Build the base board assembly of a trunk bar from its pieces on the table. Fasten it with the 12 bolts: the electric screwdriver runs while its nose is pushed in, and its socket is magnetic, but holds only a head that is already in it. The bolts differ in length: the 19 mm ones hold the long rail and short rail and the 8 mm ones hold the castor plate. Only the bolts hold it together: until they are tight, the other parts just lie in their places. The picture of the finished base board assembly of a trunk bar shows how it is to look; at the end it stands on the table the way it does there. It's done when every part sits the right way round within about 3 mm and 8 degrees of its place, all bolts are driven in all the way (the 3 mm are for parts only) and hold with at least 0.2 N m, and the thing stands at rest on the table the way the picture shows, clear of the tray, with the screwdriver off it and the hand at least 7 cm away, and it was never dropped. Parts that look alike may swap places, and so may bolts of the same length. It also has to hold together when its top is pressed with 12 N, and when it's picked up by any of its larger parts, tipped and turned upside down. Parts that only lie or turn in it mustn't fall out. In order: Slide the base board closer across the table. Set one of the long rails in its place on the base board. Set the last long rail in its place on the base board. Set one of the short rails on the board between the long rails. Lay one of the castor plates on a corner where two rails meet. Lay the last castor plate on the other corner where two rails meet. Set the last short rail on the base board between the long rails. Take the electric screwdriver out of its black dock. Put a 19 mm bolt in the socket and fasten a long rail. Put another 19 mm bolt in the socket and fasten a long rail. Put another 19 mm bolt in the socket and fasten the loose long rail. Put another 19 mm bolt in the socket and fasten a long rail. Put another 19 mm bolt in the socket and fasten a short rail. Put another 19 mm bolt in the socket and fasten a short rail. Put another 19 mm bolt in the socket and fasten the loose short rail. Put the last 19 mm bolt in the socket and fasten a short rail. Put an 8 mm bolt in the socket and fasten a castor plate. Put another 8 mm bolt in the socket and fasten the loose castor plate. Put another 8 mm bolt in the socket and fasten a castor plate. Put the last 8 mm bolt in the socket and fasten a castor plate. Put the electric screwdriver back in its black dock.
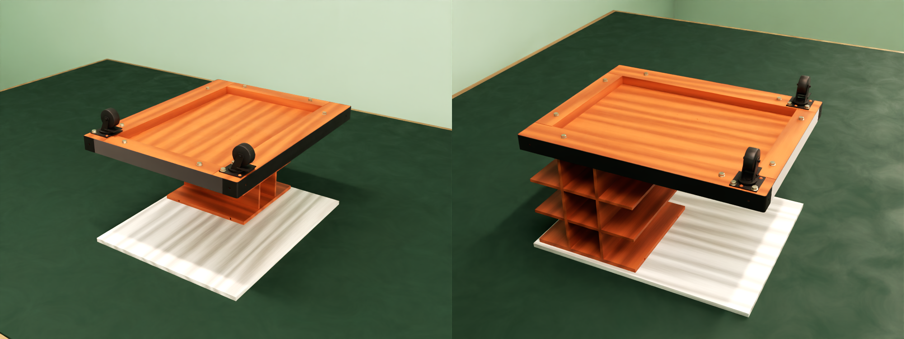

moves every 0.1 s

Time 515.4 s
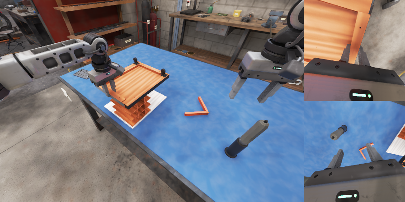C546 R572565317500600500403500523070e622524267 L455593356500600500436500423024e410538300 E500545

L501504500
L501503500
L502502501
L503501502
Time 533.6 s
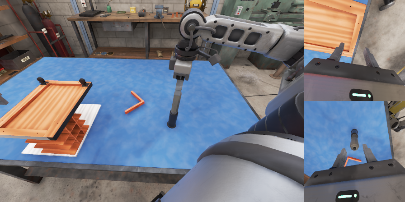C546 R527576341500600500473500404050e595530320 L389567307500600500494500400060e388526236 E464545

R500516500
R500515500500499500500
R500515500
R500516500
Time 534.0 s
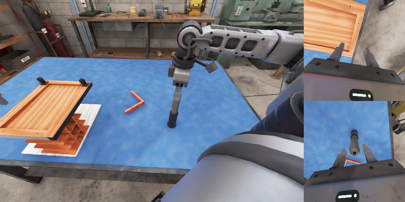C546 R527582341500600500475500403050e596531320 L389567307500600500494500400060e388526236 E464545

R500516499
R499515499
R498515500
R498515500
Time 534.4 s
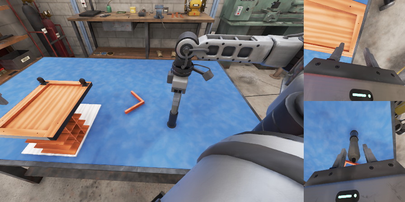C546 R527590341500600500474500403050e595532320 L389567307500600500494500400060e388526236 E464545

R499514500
R500512500
R500508501
R500504501500500500460
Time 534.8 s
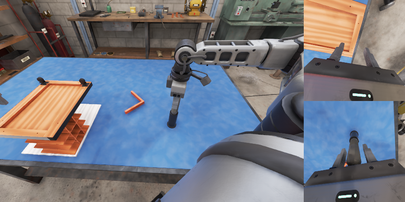C546 R527594341500600500474500403050e595533320 L389567307500600500494500400060e388526236 E464545

R500501500500500500460
R500500500500500500464
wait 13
R500497500
R500489500
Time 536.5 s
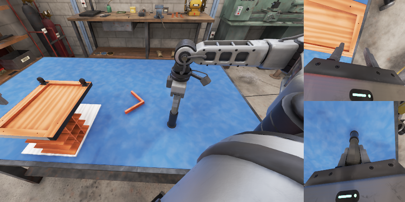C546 R527594341500600500474500403030e595533320 L389567307500600500494500400060e388526236 E464545

R500479500
R501470500
R501467499
R500466499
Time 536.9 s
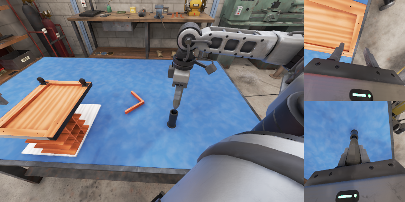C546 R527583341500600500474500403030e596531320 L389567307500600500494500400060e388526236 E464545

R499466500
R499466501
R500468501e497491503
R500470500
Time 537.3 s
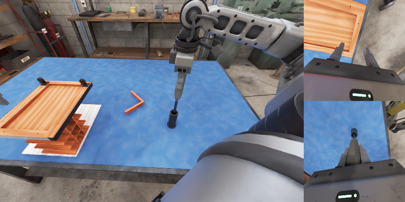C546 R527569341500600500474500403030e594530321 L389568307500600500494500400060e388527236 E464545

R500474500
R500481500
R500488500
R500494500
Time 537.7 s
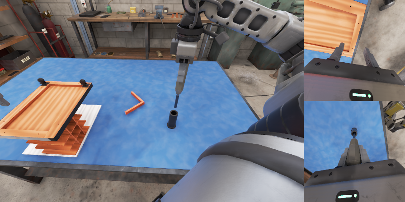C546 R527562341500600500474500403030e593528322 L389568307500600500494500400060e388527236 E464545

hold
hold
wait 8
R499498500500499500500
R493493500500493500500
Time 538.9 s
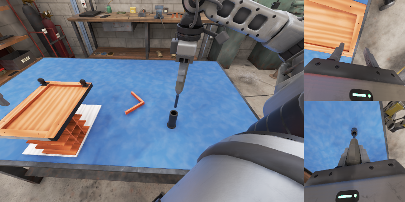C546 R527562342500600500475500403030e593528322 L389568307500600500494500400060e388527236 E464545

R486487500500486500500
R478482501500478500500
R473478503500472501500
R471475503500470501500
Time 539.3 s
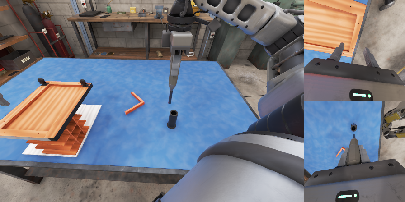C546 R518555342500600500505500400030e584526328 L389568307500600500494500400060e388527236 E464545

R471474503500469500500e470482514
R470475503500469500500e471474510
R469475503500470500500e472470506
R470475502500470500500e474468503
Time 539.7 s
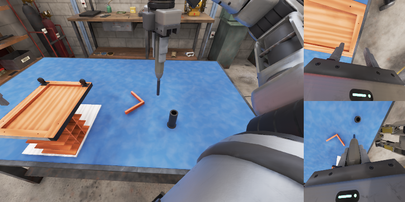C546 R506544344500600499548499412030e572515333 L389567307500600500494500400060e388527236 E464545

R472475502501469501500e476468500
R471476502501469501500e475467497
R470477501500469500500e472468495
R470478500500470500500e471474495
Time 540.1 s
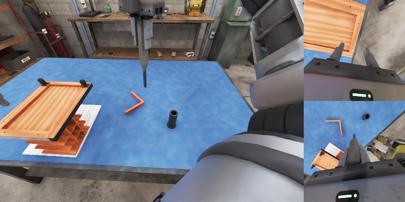C546 R493535345500600499582500443030e560502333 L389568307500600500494500400060e388527236 E464545

R472480500500472501500e473478494
R478484501500478501500
R485487501501485500500
R492493500501492500500
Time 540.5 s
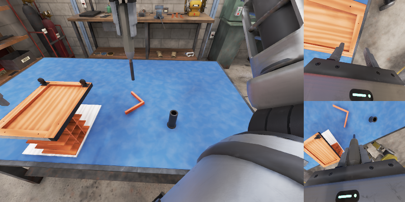C546 R483528345500600500596500472030e550496331 L389568307500600500494500400060e388527236 E464545

hold
hold
hold
hold
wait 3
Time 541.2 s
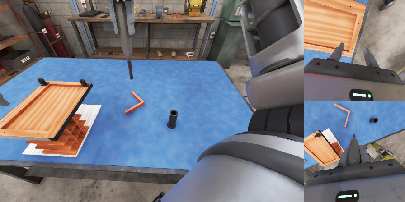C546 R483527345500600500597500474030e550496331 L389568307500600500494500400060e388527236 E464545

R500502500 L500503500
R500510500e500509499 L500511500e500511500
R500518500e500518499 L500519500e500520500
R500522500e499524499 L500524500e500525500
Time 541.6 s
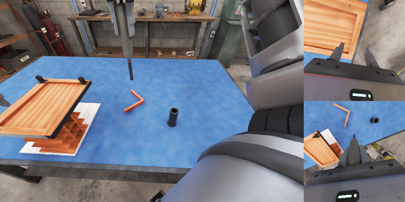C546 R483528345500600500597500474030e550494331 L389569307500600500494500400060e388526236 E464545

R500521500e499523499 L500522500e500523500
R500517500 L500518499
R500509500e499510499 L500509500
L500503500
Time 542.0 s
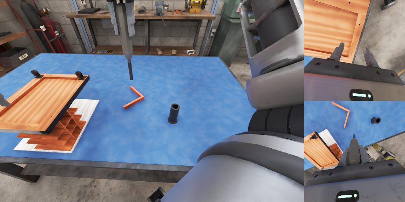C546 R483527345500600500597500474030e550495331 L389568307500600500494500400060e388527236 E464545

hold
hold
R500499499
hold
hold
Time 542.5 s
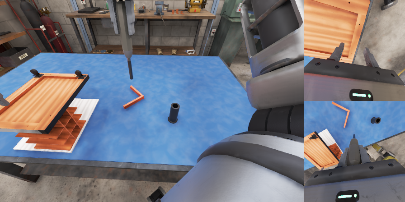C546 R483527345500600500597500474030e550495331 L389568307500600500494500400060e388527236 E464545

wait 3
L500500499 B500500503
R497499499500499500500 L498500496 B500500510
R490499498500498500500 L494500491500498500500 B500500521
R483499496500496500500 L489500485500496500500 B500500532
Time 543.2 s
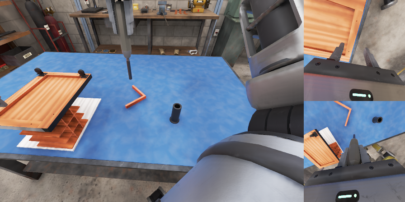C546 R481527345499600500597501476030e548495331 L388568305500600500495500400060e387527234 E464545

R480499495500495500500 L487500481500495500500 B500500543
R480499494500495500500 L487500479500495500500 B500500552
R481499494500496500500 L488500480500496500500 B500500560
R482499494500496500500 L489500481500496500500 B500500567
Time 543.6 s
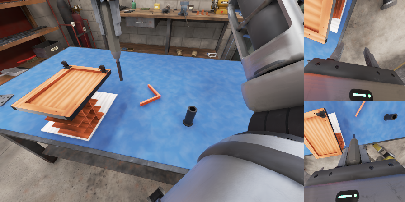C546 R473527343500600500598500482030e540494330 L383568297500600500502500400060e384528226 E464545

R485499495500496500500 L491500483500496500500 B500500573
R487499495501497500500 L493500486500497500500 B500500578
R490499496501497500500 L494500489500498499500 B500500580
R493499497 L496500492 B500500581
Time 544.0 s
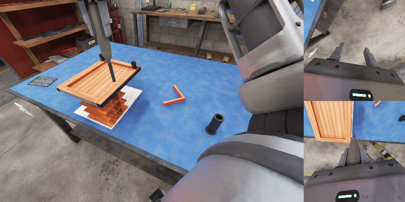C546 R467527341500600500599500487030e532494330 L380568291500600500507500400060e382528216 E464545

R497499499 L498500495499499500500 B500500580
B500500577
R503499500 L501499502 B500500573
R506499501500501500500 L503500506500501500500 B500500568
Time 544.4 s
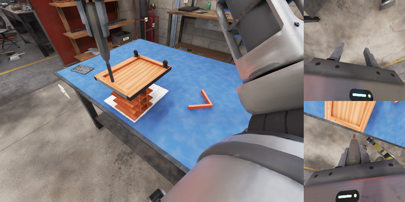C546 R466527341500600500599500488030e531494330 L379568290500600500508500400060e382528216 E464545

R508498503500502500500 L505500509500502500500 B500500562
R511499504500503500500 L507500511500503500500 B500500554
R514499504500503500500 L508500514500503500500 B500500544
R517499505500504501500 L510500517500504501500 B500500534
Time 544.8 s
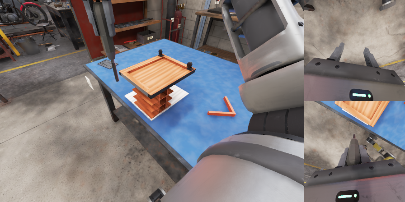C546 R471527342500600500599500484030e538494330 L382568295501600500504500400060e383528224 E464545

R519499506500505501500e519499501 L511499520500505501500 B500500523
R520499506500505500500 L513499521500505500500 B500500512
R521499505499505500500 L514500521500505500500 B503500503
R519499504499504500500 L512500518500504500500 B509500499
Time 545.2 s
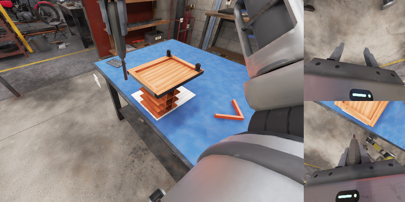C546 R479527344500600500597500477030e546495331 L387568303500600500497500400060e387528233 E464545

R513499503500503500500 L508500513500503500500 B519500499
R505500502 L503501507 B529500500
R501500501 L501501503 B538500500
L500501501 B546500500
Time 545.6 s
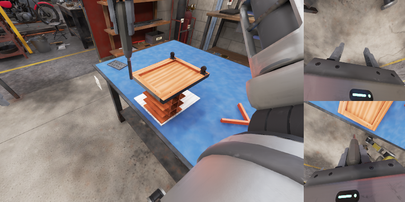C546 R483527345499600500597501475030e550496331 L389568307500600500494500400060e388527236 E464545

B553500500
B559500499
B564500499
L500500501 B568500499
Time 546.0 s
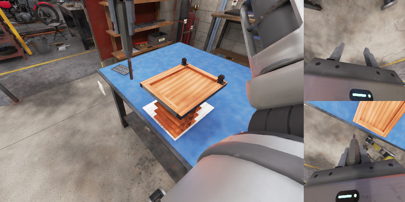C546 R483527345499600500597500475030e550496331 L389568307500600500494500400060e388527236 E464545

L500500500 B570500500
B570500500
B570500499
L500500500 B568500499
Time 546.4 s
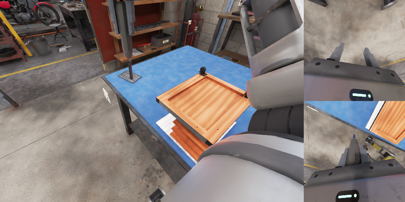C546 R483527345500600500597500475030e548496334 L390568307500600500494500400060e386527239 E464545

B565500499
R500499500 B560500500
B554500500
B547500500
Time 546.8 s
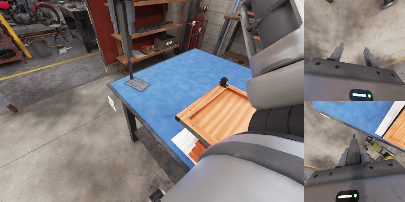C546 R483527345500600500597500475030e550496331 L390568307500600500494500400060e389527236 E464545

B539500499
B531500499
B522500500
B512500500
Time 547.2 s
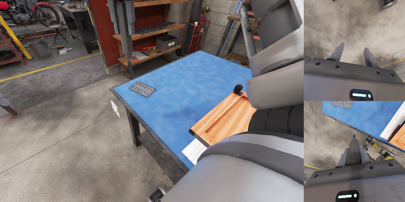C546 R483527345500600500597500475030e550496331 L390568307500600500494500400060e389527236 E464545

hold
B500500500
B501500500
B503500500
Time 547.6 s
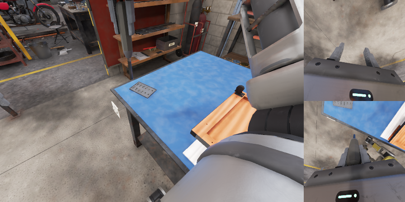C546 R483527345499600500597500475030e549496331 L389568307500600500494500400060e388527236 E464545

B505500500
B506500500
B507500500
B507500500
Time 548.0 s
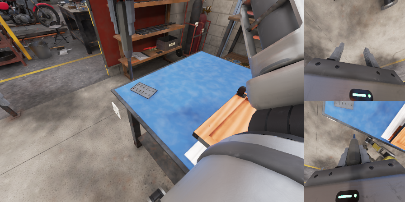C546 R483527345499600500597500475030e550496331 L389568307500600500494500400060e388527236 E464545

B507500500
B508500500
B509500500
B510500500
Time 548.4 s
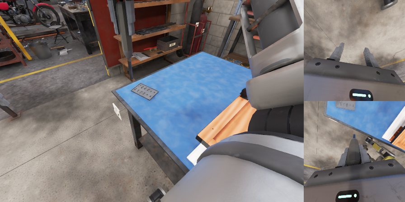C546 R483527345499600500597500475030e550496331 L389568307500600500494500400060e388527236 E464545

B510500500
B510500500
B511500500
B511500500
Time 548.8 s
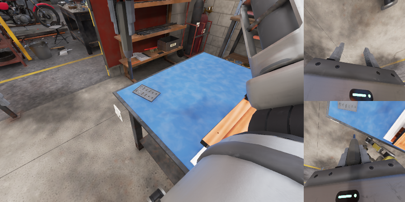C546 R483527345499600500597500475030e550496331 L389568307500600500494500400060e388527236 E464545

B511500500
B511500499
B511500499
B510500500
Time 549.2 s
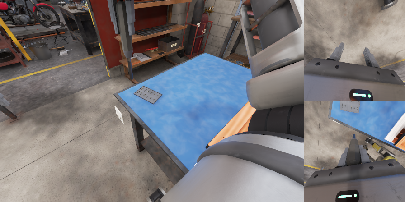C546 R483527345500600500597500475030e549496331 L389568307500600500494500400060e388527237 E464545

B510500500
B510500500
B509500500
B508500500
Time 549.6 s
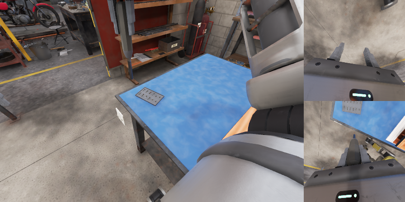C546 R483527345500600500597500475030e550496331 L390568307500600500494500400060e388527236 E464545

B508500500
B507500500
B506500500
B505500500
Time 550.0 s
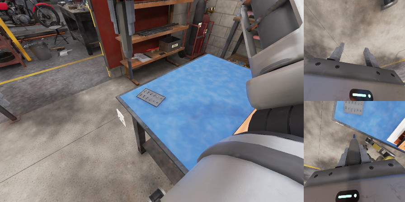C546 R483527345500600500597500475030e550496331 L390568307500600500494500400060e388527236 E464545

B505500500
B504500500
hold
B501500500
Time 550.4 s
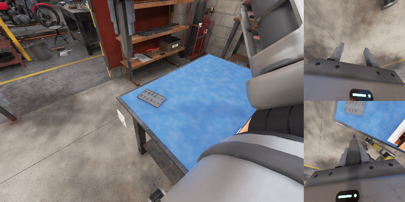C546 R483527345500600500597500475030e550496331 L390568307500600500494500400060e389527236 E464545

hold
hold
hold
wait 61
L500499500
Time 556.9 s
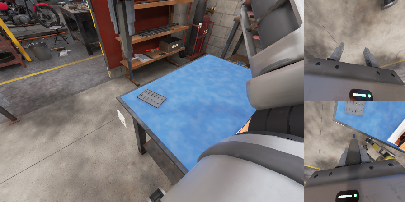C546 R483527345500600500597500475030e550496331 L389568307500600500494500400060e388527236 E464545

L501493499
L503487498
L509484493
L515485488e496490491
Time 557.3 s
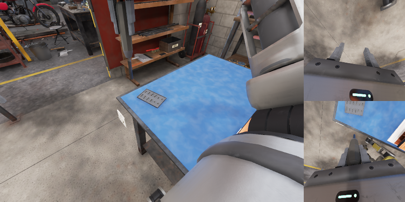C546 R483527345500600500597500475030e550496331 L391564305500600500494500400060e388525235 E464545

L519491485e495489487
L521496485
L517500488
L510500492
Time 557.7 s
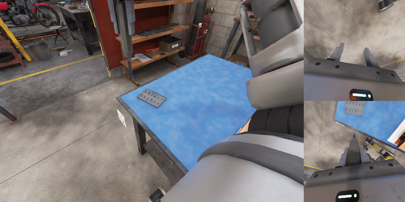C546 R483527345500600500597500475030e550496331 L399561300500600500494500400060e386523231 E464545

L505501496
hold
hold
hold
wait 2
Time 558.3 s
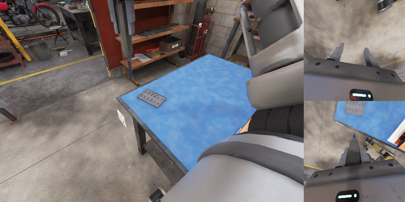C546 R483527345500600500597500475030e550496331 L400561299500600500494500400060e386523230 E464545

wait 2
B500500503
R495499499500499500500 L497500496500499500500 B500500514
R486499497500497500500 L491500487500497500500 B500500532
R475499493500494500500 L485500478500494500500 B500500546
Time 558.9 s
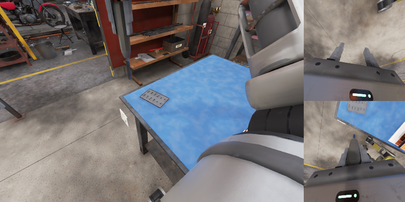C546 R481527345499600500597501476030e545495331 L399561297500600500495500400060e385523226 E464545

R473499492500494500500 L484500476500494500500 B500500550
R484498495501496500500 L491500485500496500500 B500500542
R503499501501500500500 L502499501500500500500 B500500524
R519499505500504500500 L512499517500504500500 B505500507
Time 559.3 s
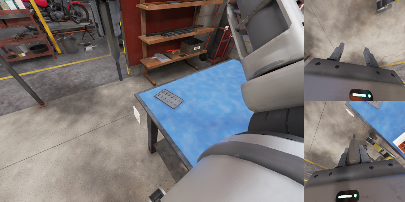C546 R474527343500600500598500482030e542495331 L395561291500600500502500400060e383524222 E464545

R527500508499506501500 L516499524500506500500 B517500499
R522500507500505500500 L512501520499505500500 B533500499
R510500505500503499500 L505502512499503500500 B546500500
B554500501
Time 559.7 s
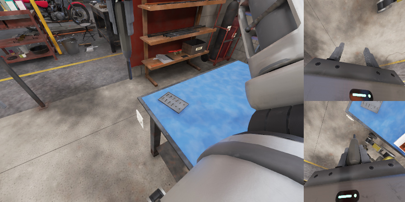C546 R482527345499600500597501476030e547496334 L400561298500600499495499400060e384523232 E464545

B556500501
B552500501
R501499499 B542500500
L501499500 B528500500
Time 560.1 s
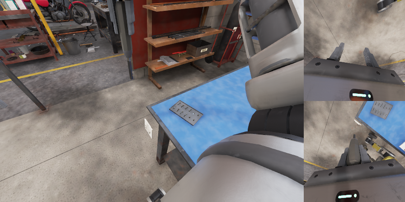C546 R483527345500600500597500475030e548496332 L400561298500600499494499400060e385523231 E464545

B512500500
R502497498 B501500497
R505498499500501501500 L503499501501501500500 B497500492
R508499501500502501500 L505500506501502500500 B499500485
